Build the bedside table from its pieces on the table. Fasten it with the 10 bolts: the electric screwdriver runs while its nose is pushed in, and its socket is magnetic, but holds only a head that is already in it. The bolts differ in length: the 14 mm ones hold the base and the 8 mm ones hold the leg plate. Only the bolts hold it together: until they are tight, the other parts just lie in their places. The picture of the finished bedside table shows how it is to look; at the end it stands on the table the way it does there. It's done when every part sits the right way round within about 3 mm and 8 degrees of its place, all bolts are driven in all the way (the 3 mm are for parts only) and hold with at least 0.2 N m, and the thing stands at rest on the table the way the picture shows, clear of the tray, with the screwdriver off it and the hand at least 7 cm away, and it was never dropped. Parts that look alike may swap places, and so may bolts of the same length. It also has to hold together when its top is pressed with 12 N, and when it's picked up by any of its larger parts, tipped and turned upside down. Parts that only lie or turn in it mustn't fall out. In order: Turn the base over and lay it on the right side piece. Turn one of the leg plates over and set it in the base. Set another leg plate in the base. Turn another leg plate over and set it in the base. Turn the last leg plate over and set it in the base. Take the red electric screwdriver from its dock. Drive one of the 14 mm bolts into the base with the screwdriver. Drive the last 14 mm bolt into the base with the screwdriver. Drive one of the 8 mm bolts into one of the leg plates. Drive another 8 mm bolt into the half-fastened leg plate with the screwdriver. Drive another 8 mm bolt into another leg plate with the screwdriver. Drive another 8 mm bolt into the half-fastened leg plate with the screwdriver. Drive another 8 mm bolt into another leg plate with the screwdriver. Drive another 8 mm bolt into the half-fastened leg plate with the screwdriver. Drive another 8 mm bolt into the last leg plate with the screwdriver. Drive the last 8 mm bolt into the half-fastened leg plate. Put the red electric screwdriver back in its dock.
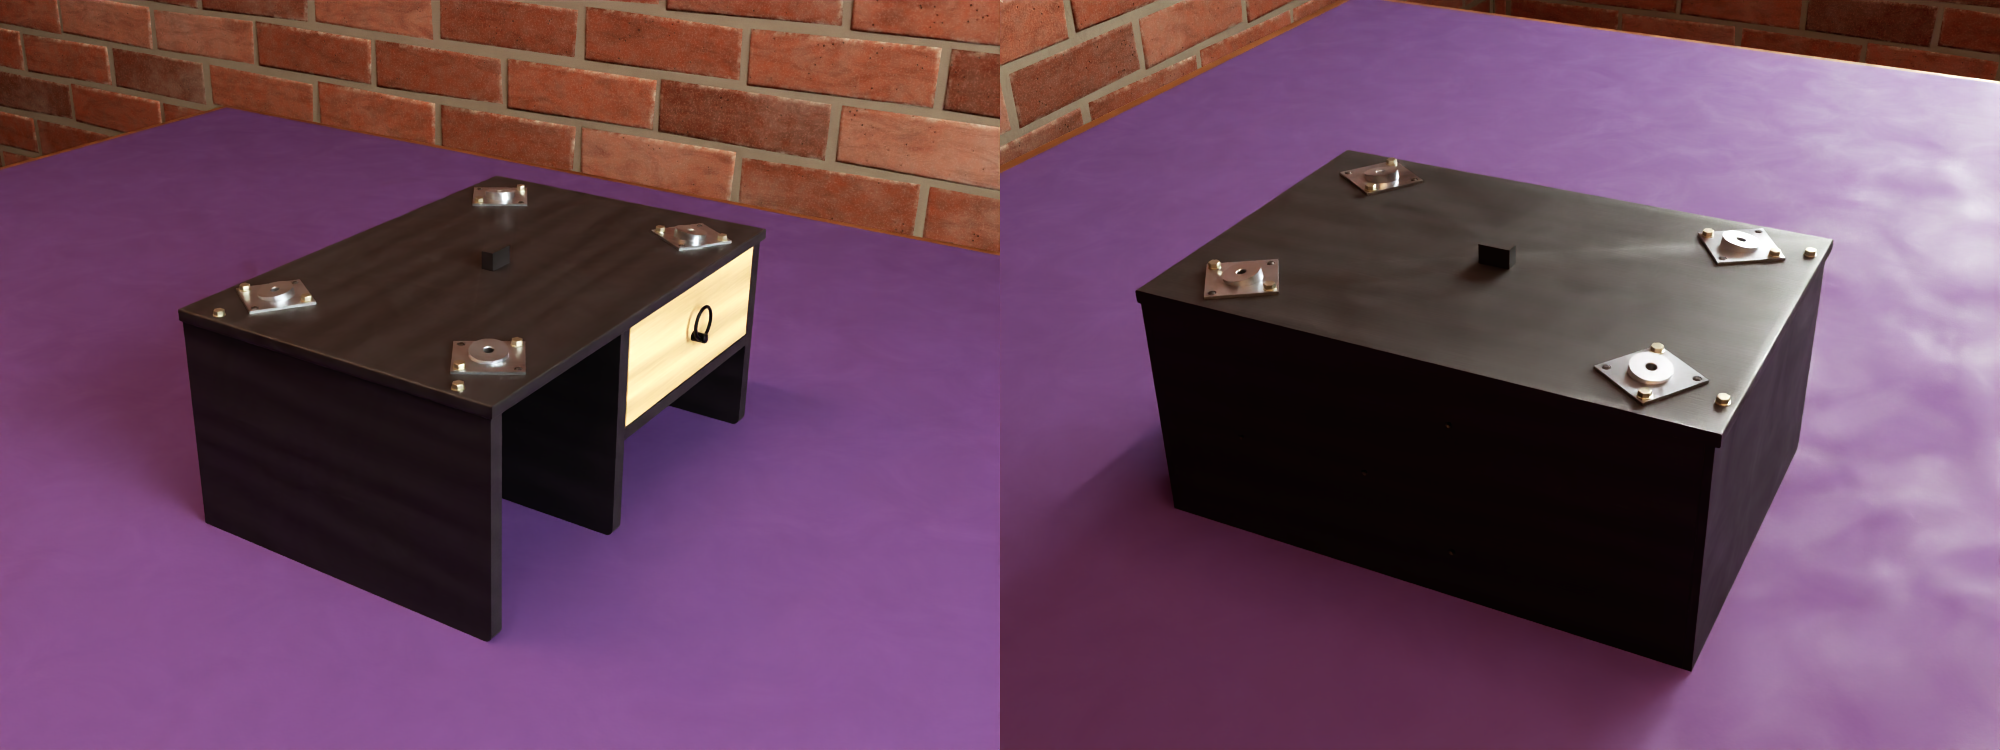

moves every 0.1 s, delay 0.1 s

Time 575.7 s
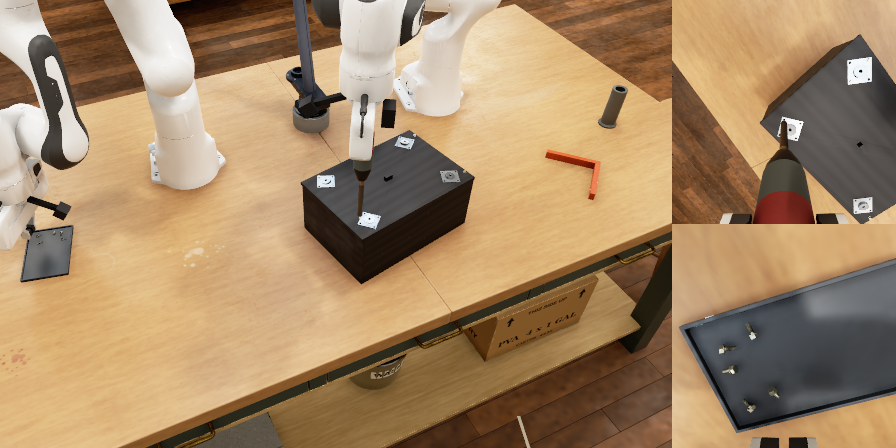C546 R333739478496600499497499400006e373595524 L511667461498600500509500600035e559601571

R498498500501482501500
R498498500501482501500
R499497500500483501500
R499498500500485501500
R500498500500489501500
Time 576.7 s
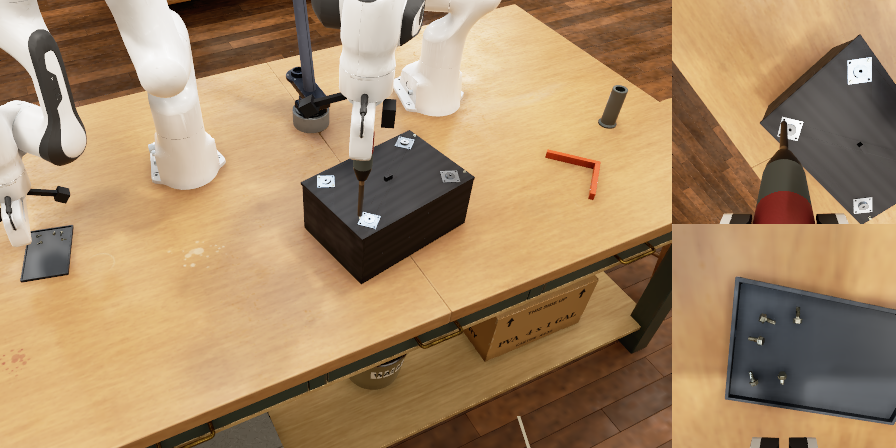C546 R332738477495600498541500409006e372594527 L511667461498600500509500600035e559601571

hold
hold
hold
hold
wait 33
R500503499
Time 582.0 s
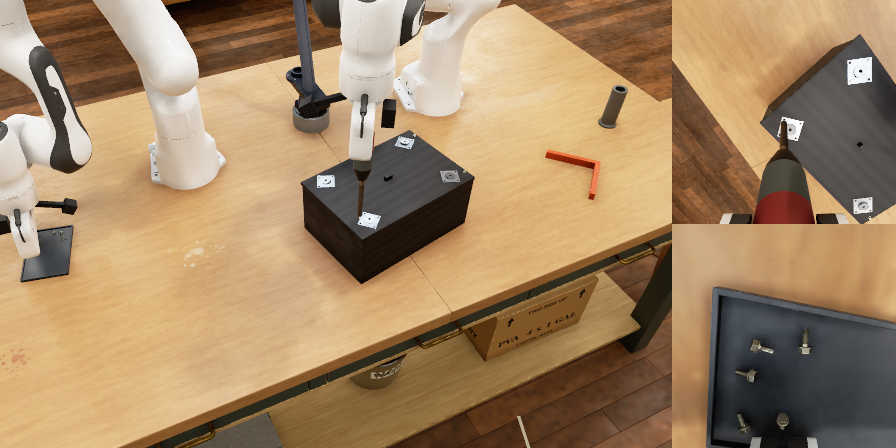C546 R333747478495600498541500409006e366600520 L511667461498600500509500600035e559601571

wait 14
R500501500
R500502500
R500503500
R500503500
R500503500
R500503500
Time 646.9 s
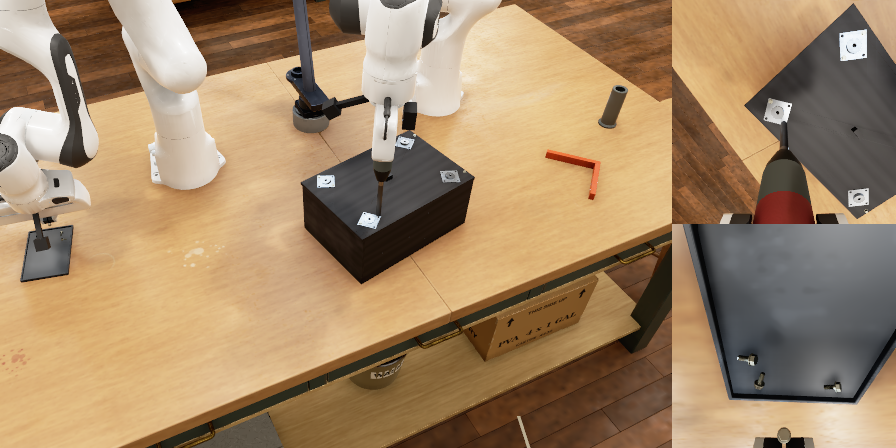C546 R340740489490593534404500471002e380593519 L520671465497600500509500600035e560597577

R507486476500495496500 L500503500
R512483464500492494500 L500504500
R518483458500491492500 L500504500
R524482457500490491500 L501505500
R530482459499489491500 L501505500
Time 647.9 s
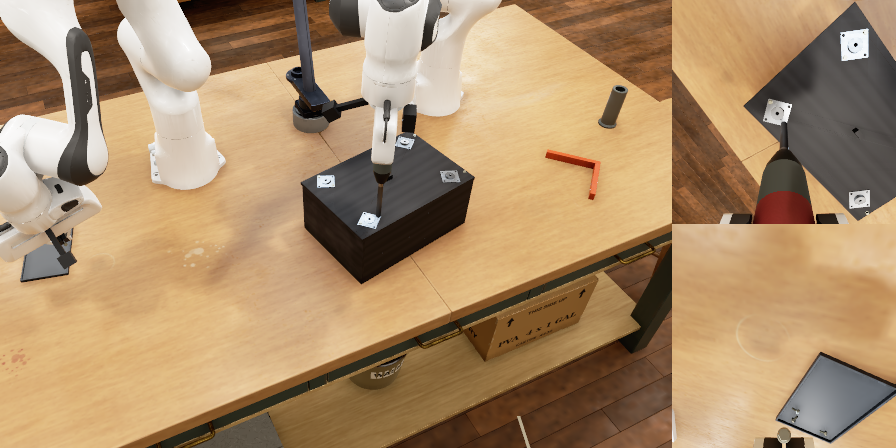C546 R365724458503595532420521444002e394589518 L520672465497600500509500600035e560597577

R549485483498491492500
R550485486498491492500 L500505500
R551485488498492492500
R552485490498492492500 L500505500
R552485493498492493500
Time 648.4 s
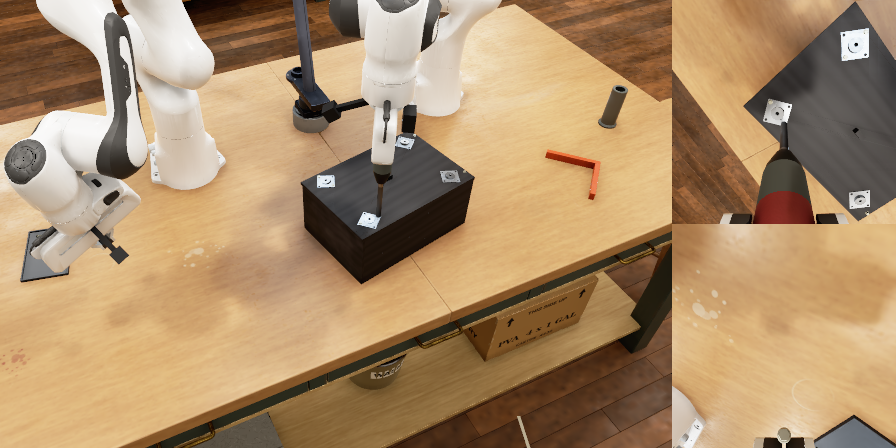C546 R392716449511595530433529432002e403587521 L520673465497600500509500600035e559597576

R552484497498492493500
R552485500497491492500
R553485502497491492500
R553485505497491492500e520498518 L500505501
R552484508497491492500
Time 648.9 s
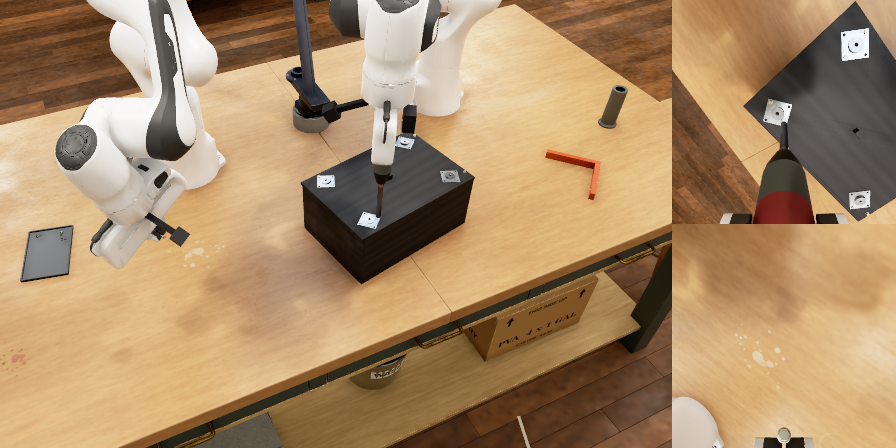C546 R419708448518594528449533421002e412586528 L520673465497600500509500600035e559597576

R550483510496490491500
R550482513496490491500
R548481515495490491500 L500505500
R547480516495489490500
R547479516494488489500e511503529
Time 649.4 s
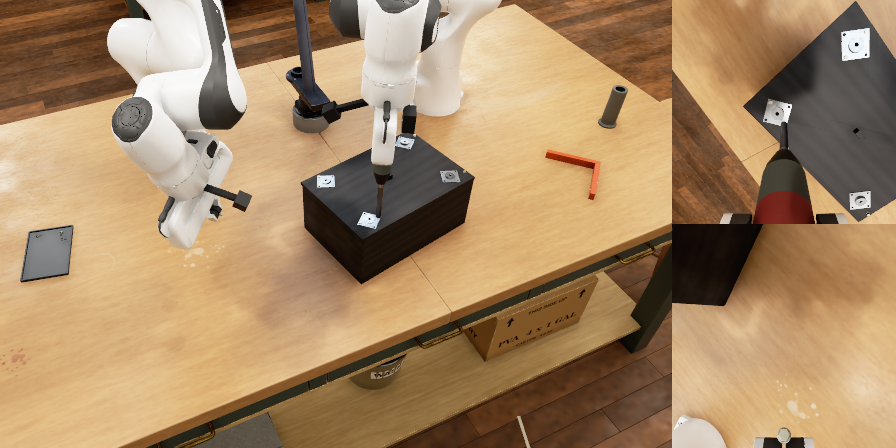C546 R448698454528593525472533410002e422586543 L520673465498600500509500600035e559597576

R549478514494488489500
R549479510493488490500
R546485507494489491500
R542493506494490492500
R531506506496494494500
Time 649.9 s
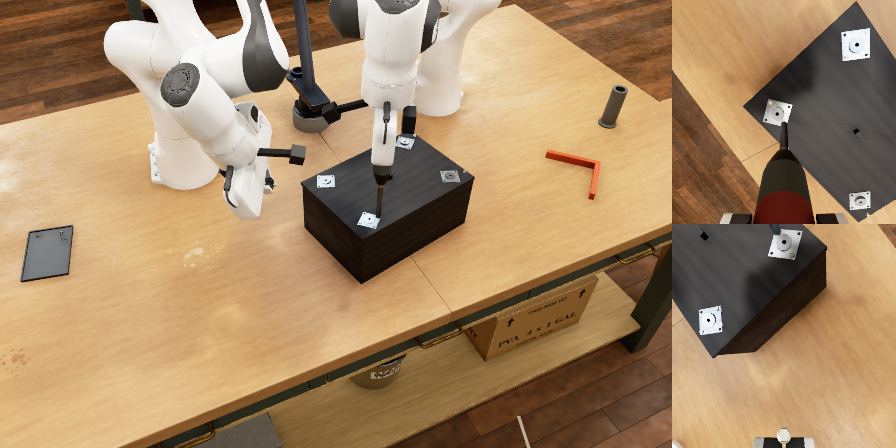C546 R471689460538590522496526403002e424587551 L520673465498600500508500600035e559597576

R520513505498497497500
R510514503
R505510501
hold
hold
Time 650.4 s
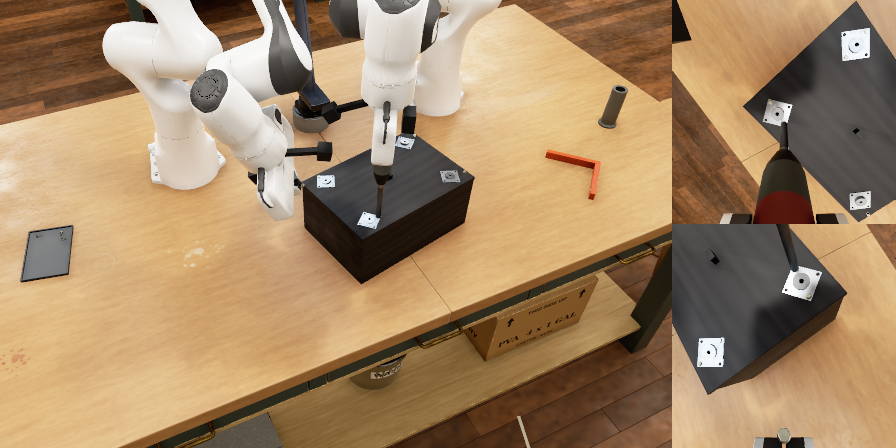C546 R482694463541588522504522403002e423586546 L520673465498600500509500600035e559597576

R499500500
hold
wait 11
L500502501
L501499501
L500493500
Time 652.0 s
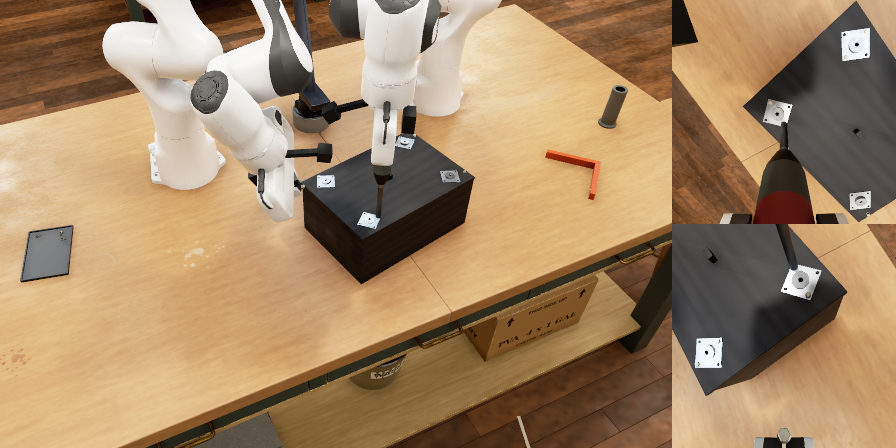C546 R482694463541589522503522403002e423586546 L520673465498600500509500600035e559597577

L500487499500499501500
L497477496502494503500
L496474492503489506500
L495477491504485508500
L495481490505484509500
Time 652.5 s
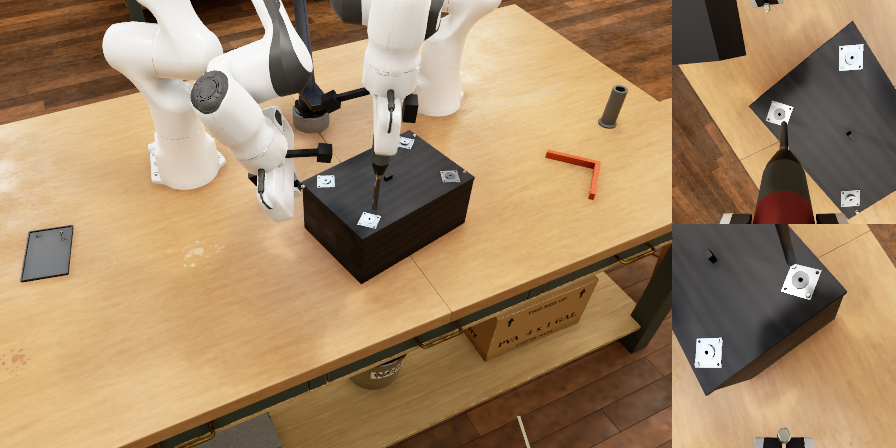C546 R482694463541589522503522403002e423586546 L519665464493600502501498600035e560597576

L494482490505484509500
L494483490506484508500
L493482491507484508500
L493483490507484508500
L494483490507485508500
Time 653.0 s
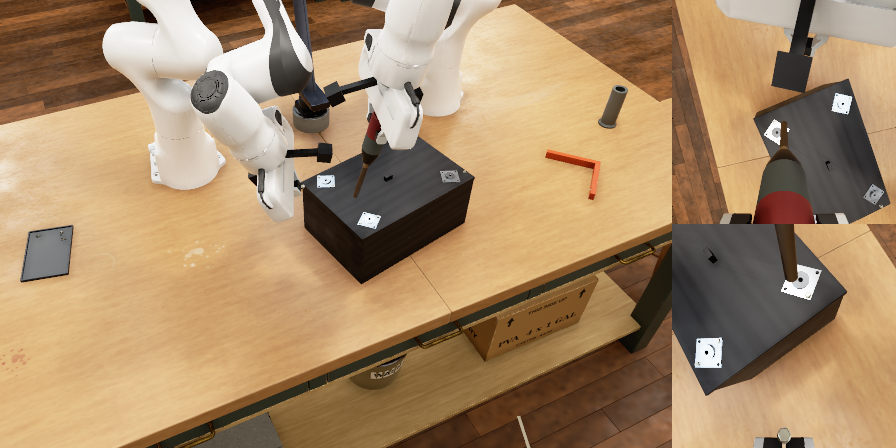C546 R482694463541589522503522403002e423586546 L516656459475596508470484594035e561601569

L495482491508485508500
L495482491509485508500
L494483491509485508500
L493484492509485508500
L493485492509486507500
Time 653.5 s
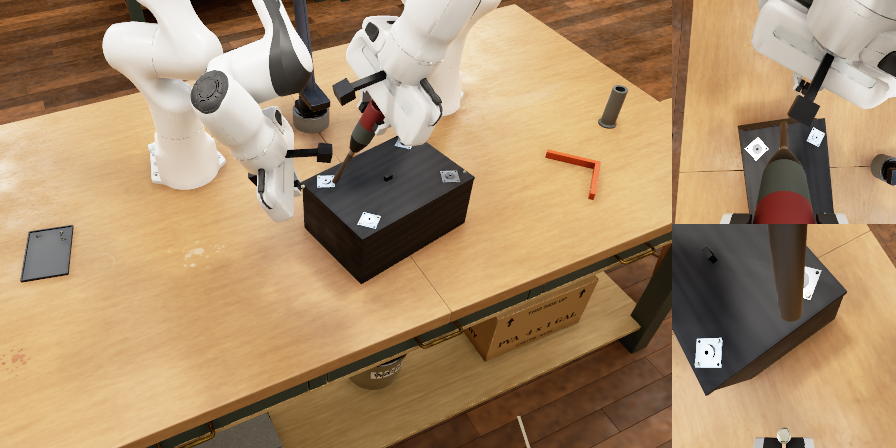C546 R482694463541589522503522403002e423586546 L513647454459590513448465578035e562607563

L490496495508490506500
L487508499506494504500
L489512501503497502500
L493509501
L498504501
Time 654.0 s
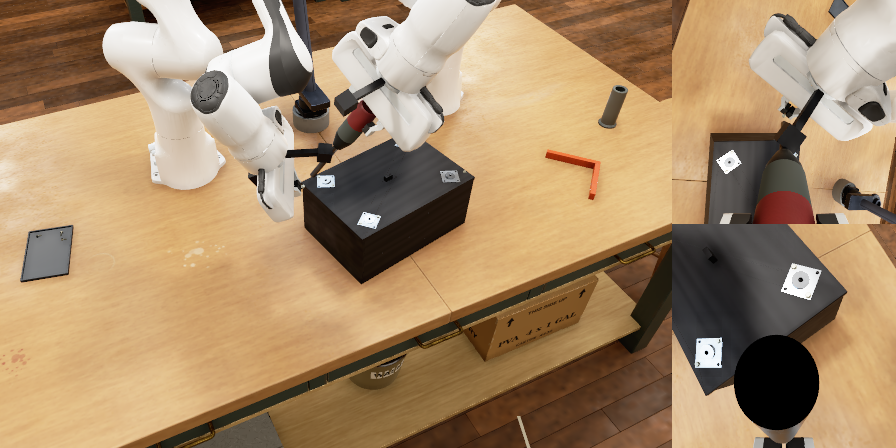C546 R482694463541589522503522403002e423586546 L508648453451586516441454566035e561610560

hold
hold
hold
hold
hold
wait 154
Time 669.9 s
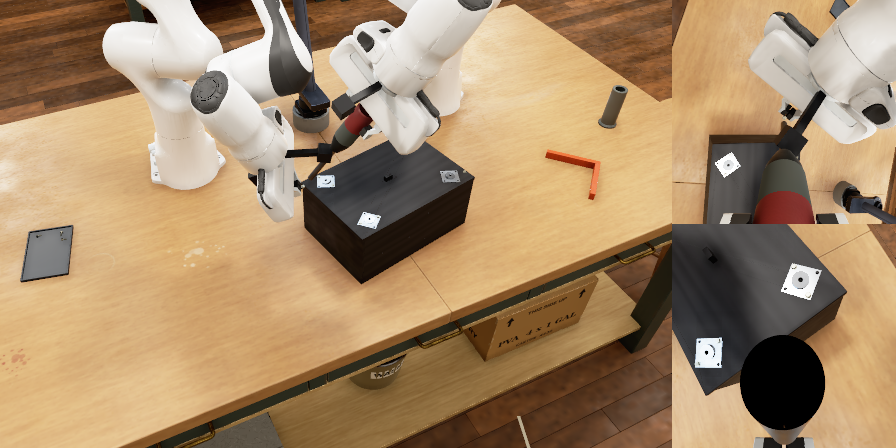C546 R481694463541589522503522403002e423586546 L507649453451586516441454566035e561609561

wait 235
L500499500499501501500
L500499500499502501500
L500499500498504501500
L500499500496506502500
L501499500494509503500
L501499500493512503500
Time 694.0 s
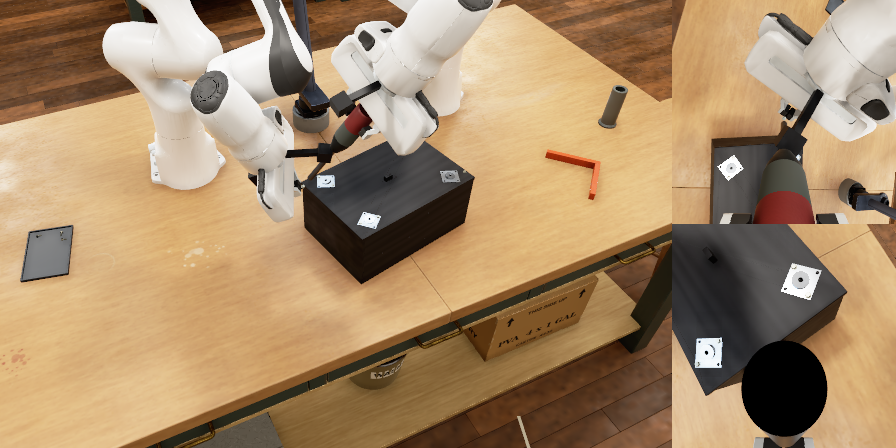C546 R482694463541589522503522403002e423586546 L507649453450585515447456573035e562609561

L501500501493513503500
L500500501493513503500
L500499501493511503500
L500499501494510502500
L500499501496507502500
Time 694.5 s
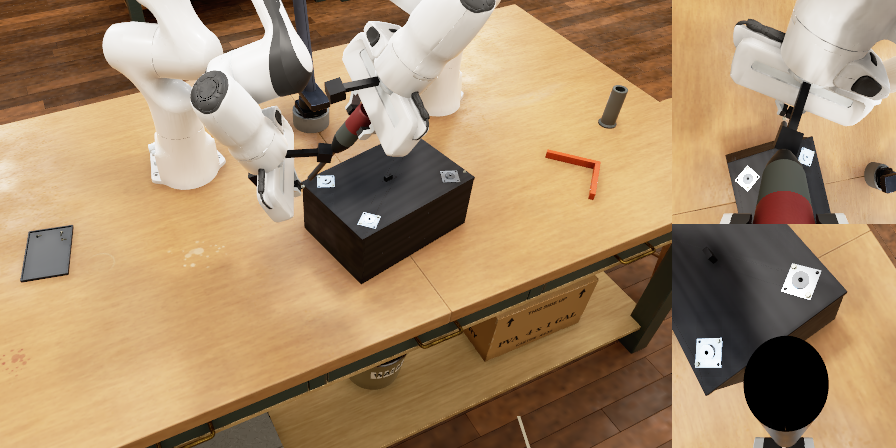C546 R482694463541589522503522403002e423586546 L507649453449585516468464588035e562608561

L500499500497505501500
hold
hold
L501499500500500501500
hold
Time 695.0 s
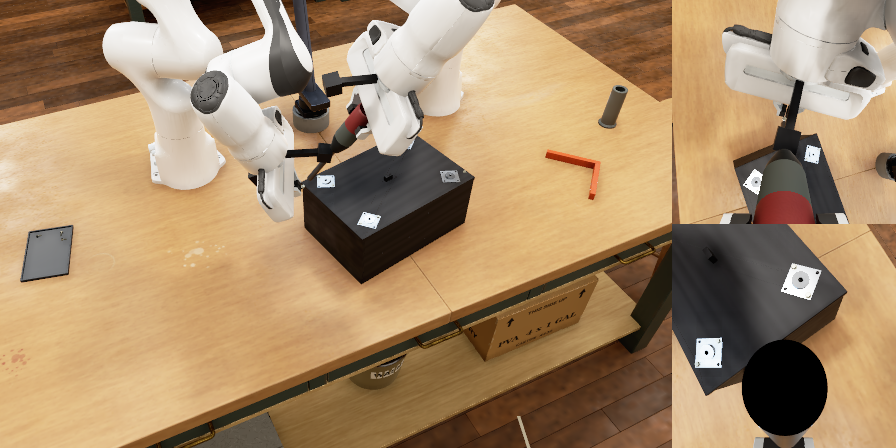C546 R482694463541589522503522403002e423586546 L507649453449585516474468591035e562608561

hold
hold
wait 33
L498502501
L495509502
L492514504e493497504
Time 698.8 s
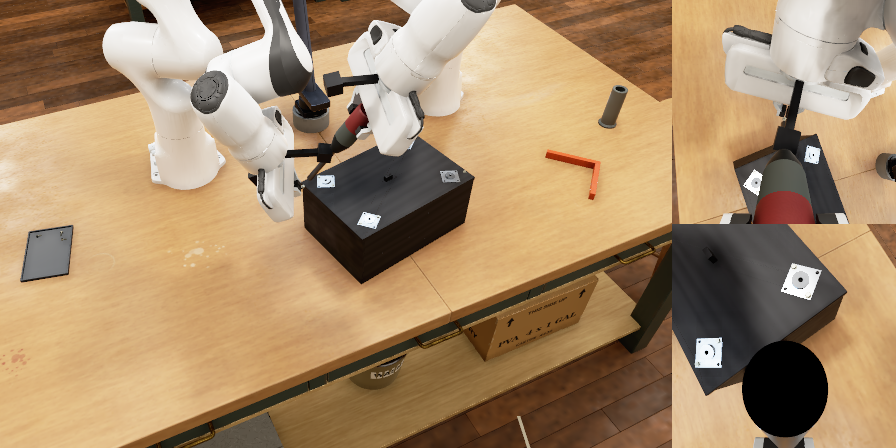C546 R482694463541589522503522403002e423586546 L507649453449584515474467591035e563608561

L494512503
hold
R500499500 L501500500
hold
hold
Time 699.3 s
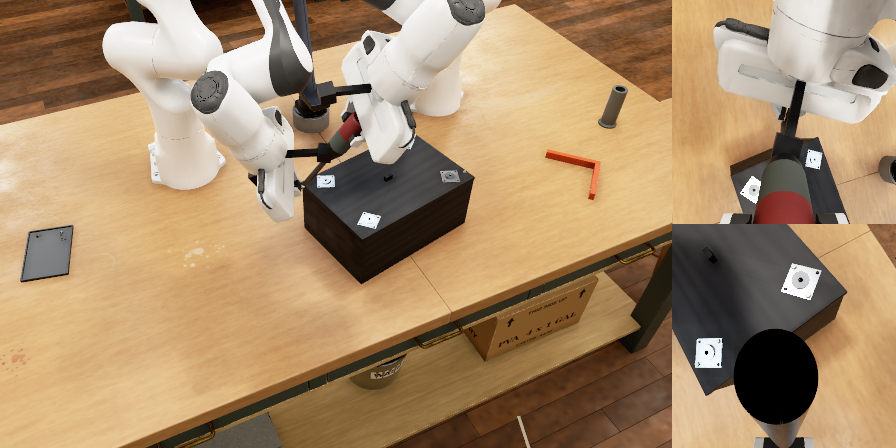C546 R482694463541589522503522403002e423586546 L505654455449584516474467591035e561607563

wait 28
L499501500
L498503501
L497503501497505501500
L498501500493512503500
L499500500488521505500
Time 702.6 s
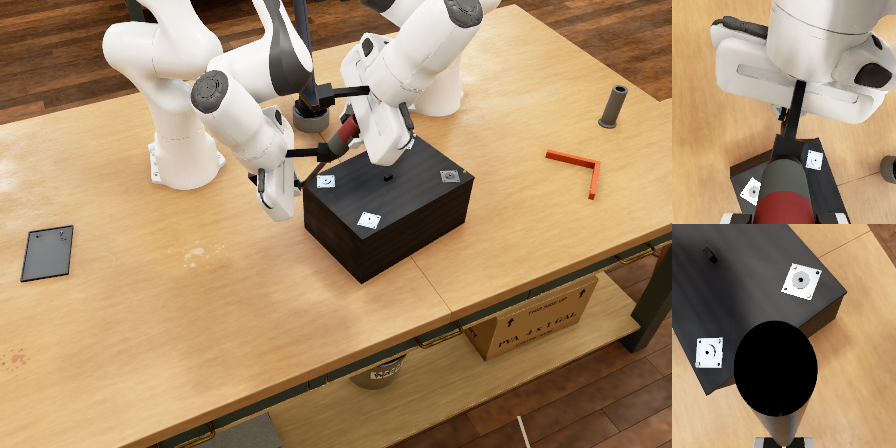C546 R482694463541589522503522403002e423586546 L504655455449585516476469592035e561607563

L500499500484528506500
L500499500482531507500
L500500500482531507500
L501500499483531508500
L500499499482532507500
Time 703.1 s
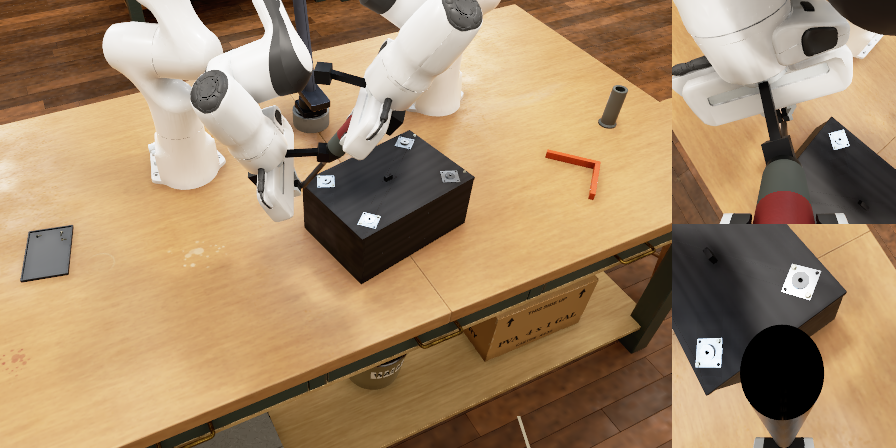C546 R481694463541589521503522403002e423586546 L504655455449584518526496596035e562608561

L500499500482532507500
L500499500482532507500
L500500500483530507500
L500500500484529507500
L500499500486525506500
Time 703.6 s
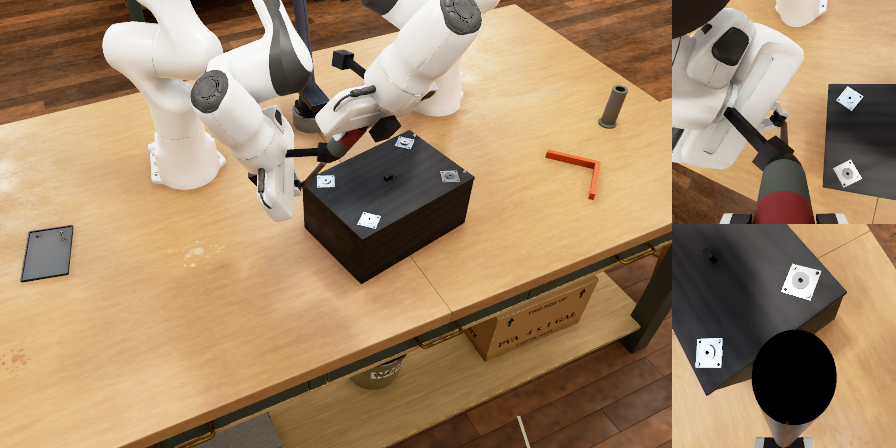C546 R482694463541589522503522403002e423586546 L504655454450584521576531557035e564611559

L499500500488522505500
L499500500491516504500
L499500500494511503500e497500501
L500499500497506502500
hold
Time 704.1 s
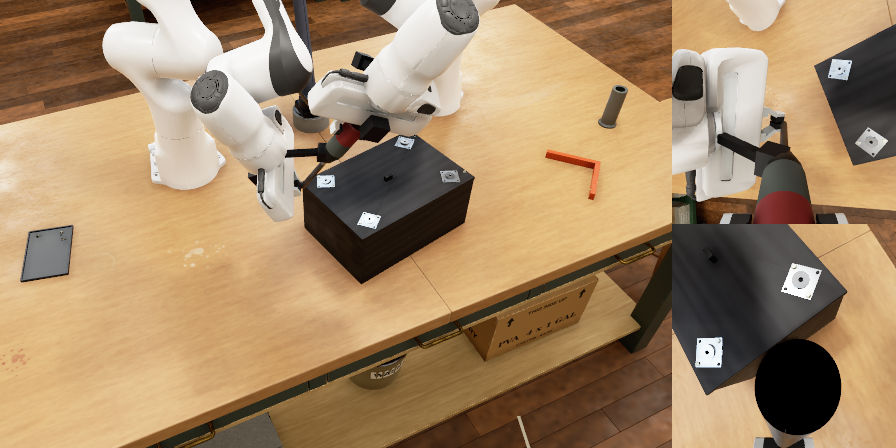C546 R481694463541589522503522403002e423586546 L504655454451585522587544525035e564612558

hold
hold
L500500500
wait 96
R500501500500500500514
R500501500500500500511
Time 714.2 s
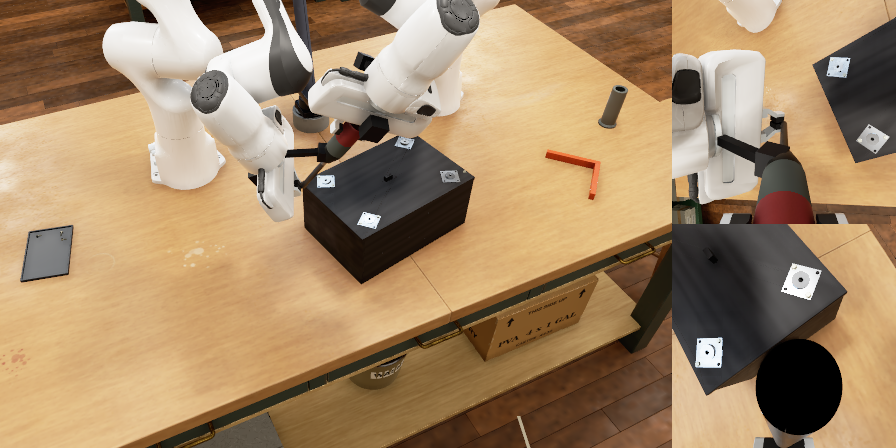C546 R482694463541589522503522403005e423586546 L504655454451585522587544523035e563612558

hold
hold
R500499500
R498497499 L500499500499500500500
R494494498e503501508
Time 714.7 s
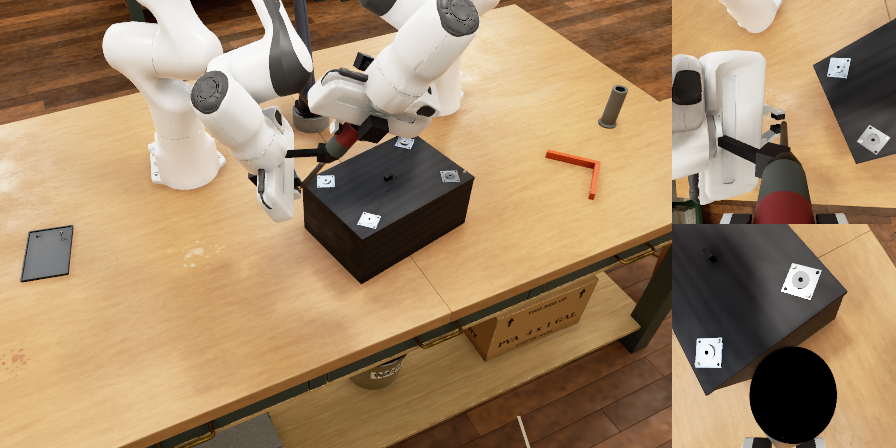C546 R481693462541589522503522403013e423586546 L504655454451585522587544522035e563611558

R485491496500501500500
R475492495500503502500 L501499500
R463500493501505504500 L503497501
R455509491501507506500 L507495502501498499500
R450514488501508507500 L514496506502494496500
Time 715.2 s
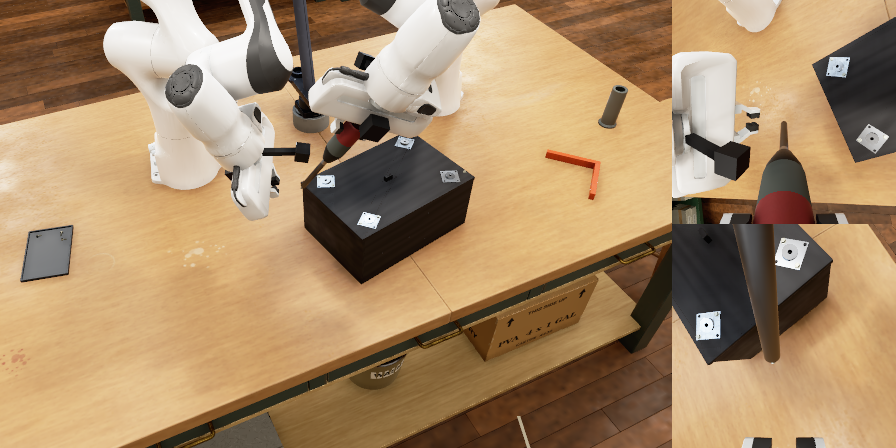C546 R467692459538590520496523403013e424587551 L505655455452585521587544523035e564610559

R449515487501508507503e501499491 L520498510503491494500
R449517484501508507500 L525500515504488492500
R449518483500508507500 L527502518505486491500
R449517483500508507500 L527502519504485490500
R449515485500508506500 L528503518504484490500
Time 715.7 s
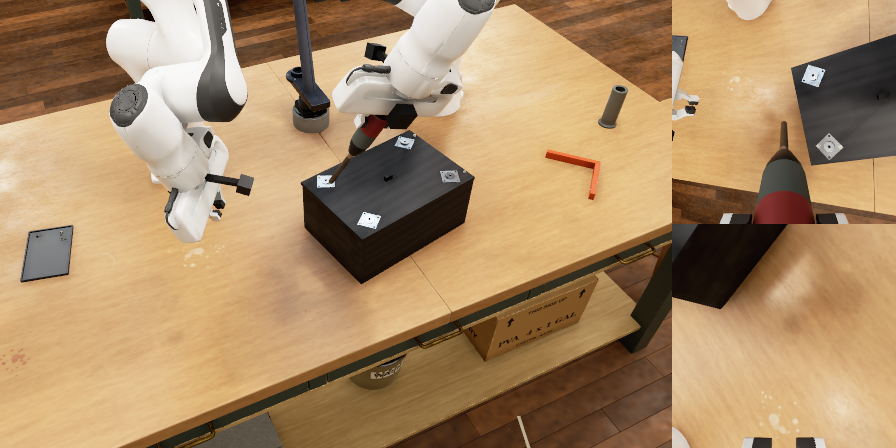C546 R443700452531594516481523405013e423586544 L516655462458589518585531543035e566602567

R448515487500507506500 L528503518504484490500
R448516489499507506500 L528503518503484491500
R448516492499507506500 L528502518503485491500
R447515495499507505500 L528502518503484491500
R447514498500506505500 L528502518502484491500
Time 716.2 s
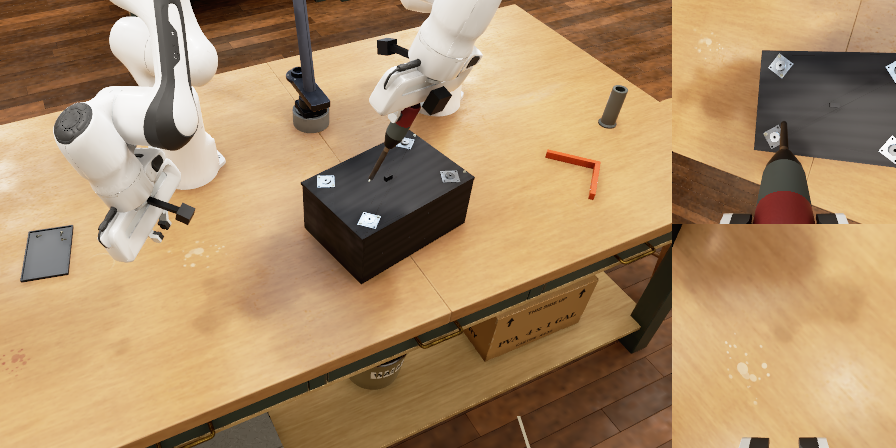C546 R416708447525596512467521408016e416585534 L530657471469594513572514568035e567594581

R447513501500506505500 L528502517501484491500
R447513505499506505500 L527503518502484492500
R447512508499506505500 L527504518502483492500
R447511511499506505500 L528503518500483492500
R447510513499507505500 L528503519500483492500
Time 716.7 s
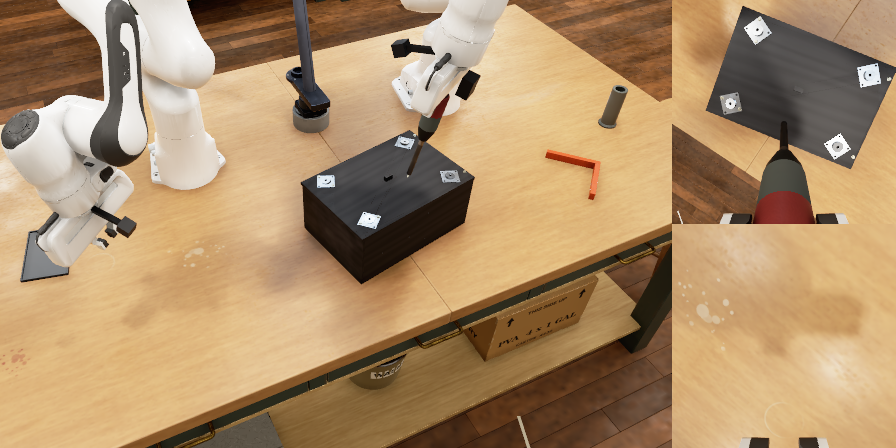C546 R388714449519598509456517412016e408586528 L545659480481598507549503587035e568588593

R447511516499507505500 L527502519500483492500
R448512518499506505500 L527502518500483492500
R450513521499506505500 L526503518499483493500
R452513524499507505500 L525505518499484493500
R455514528499508505500 L521510514499488495500
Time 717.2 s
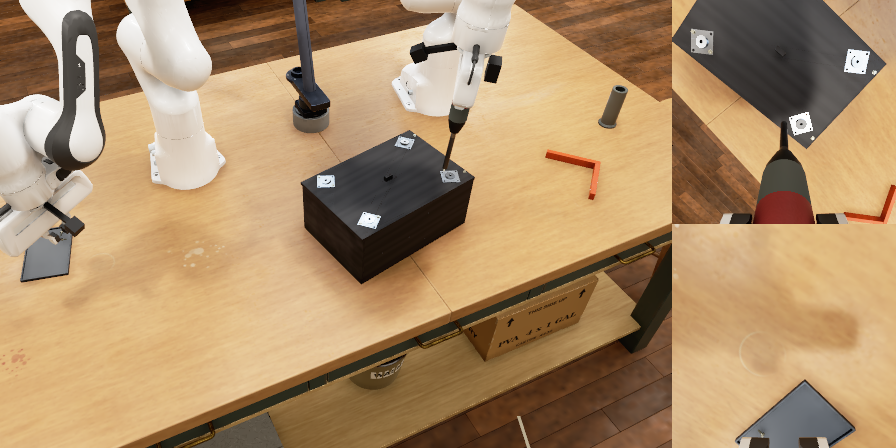C546 R359721459512599506443511418016e398587525 L560662491494600501517500599035e569585608

R457514530499508506500 L515514509499492496500
R460515533499508506500 L508514505500496498500
R462516535498508506500 L501508502
R467519536498508505500
R473521533498508505500e475507500
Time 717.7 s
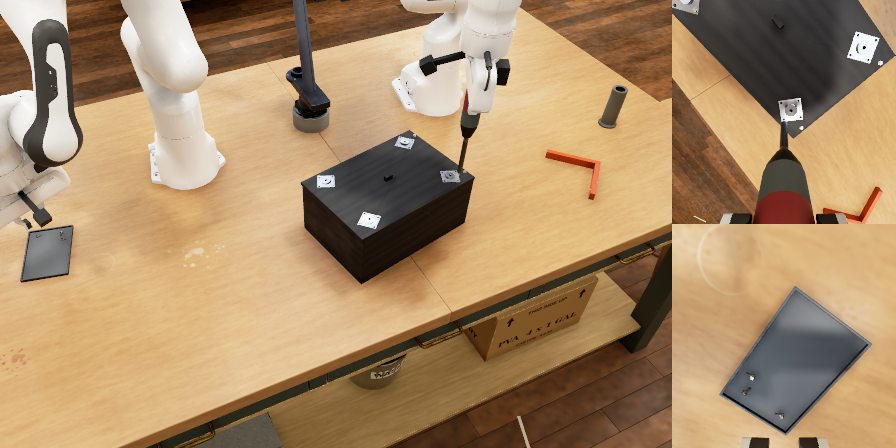C546 R341728475504600502433505426016e391588525 L564667494497600500509500600035e569585610

R481522525499506504500
R489521515499504502500 L500499500
R494516507
R497510502500500501500
R499504500
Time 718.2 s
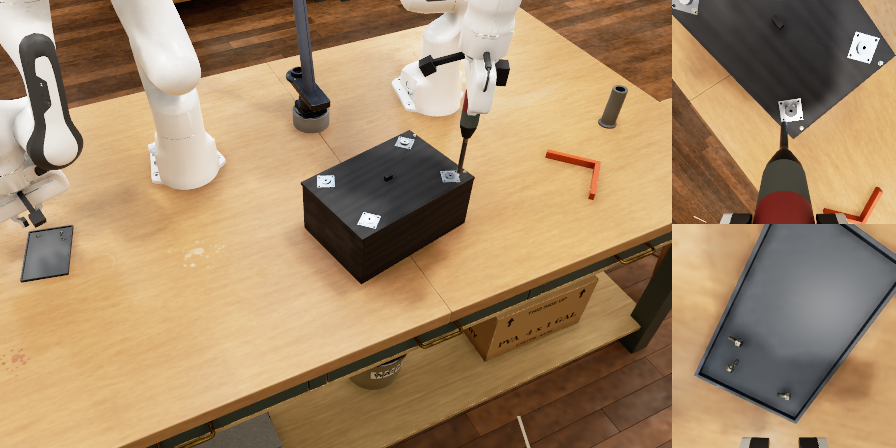C546 R333737484501600500427501432016e379592524 L564667494497600500509500600035e569585610

R501502500
hold
hold
hold
hold
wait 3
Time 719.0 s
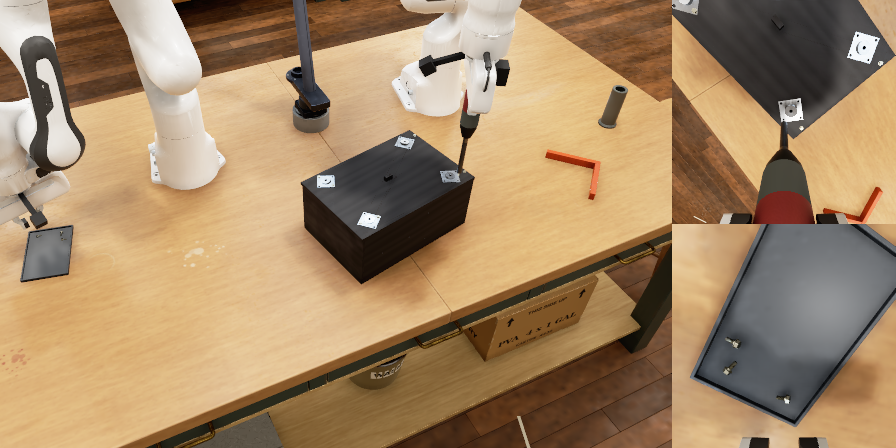C546 R333738484500600500427500431016e378592523 L564667494497600500509500600035e569585610

hold
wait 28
R500501500
R500507499
R502518497
R504525496
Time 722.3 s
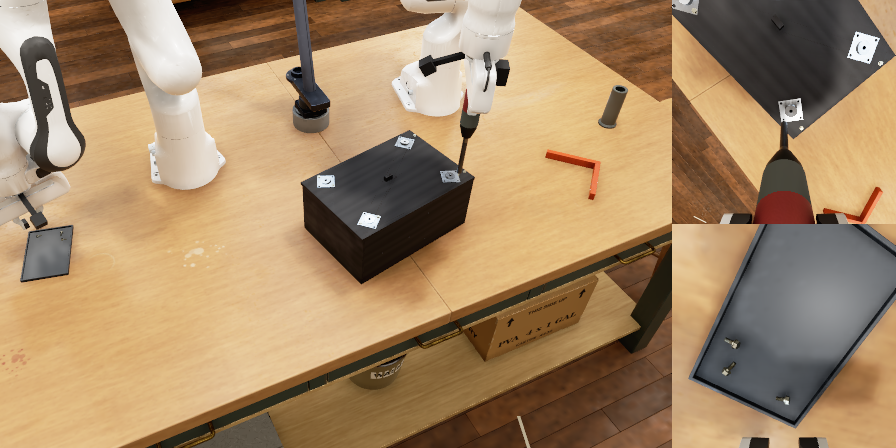C546 R333740484500600500427500432016e375594521 L564667494497600500509500600035e569585610

R504521497
R501510499
hold
hold
hold
